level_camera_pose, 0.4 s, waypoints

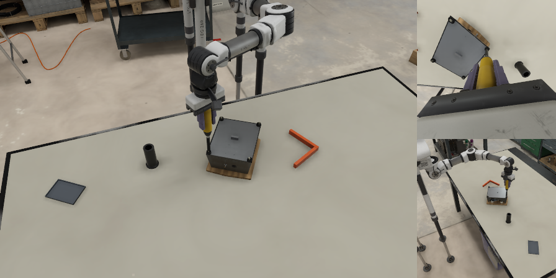R -31 722 775, 1 100 0, -80 1 -60, 30. Base. Camera 954, -3 72 70, 100 4 0
R492680444501600500420501440030 B500500500

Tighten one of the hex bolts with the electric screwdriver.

R492680444501600500420501440020
